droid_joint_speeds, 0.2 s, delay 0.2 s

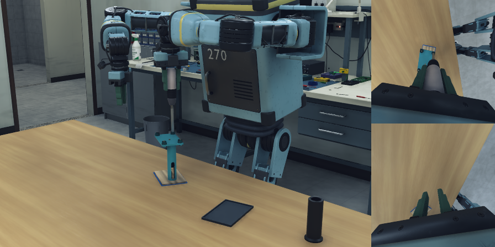R joints 110 62 -113 122 87 -76 -60, 366 -289 232, 0 0 -100, -87 -50 0, 24. L joints 102 5 -88 105 93 -93 160, 324 -52 314, 0 2 -100, -87 49 1, 32. Torso joints 511. Base. Camera 1469 1200 650, -67 -69 -27, -72 70 -1

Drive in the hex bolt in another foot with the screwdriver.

[0.00, 0.00, 0.00, 0.00, 0.00, 0.00, 0.00, 0.78, 0.00, 0.01, 0.00, 0.00, 0.00, -0.01, 0.00, 1.00, 0.000, 0.000, 0.000, 0.00]
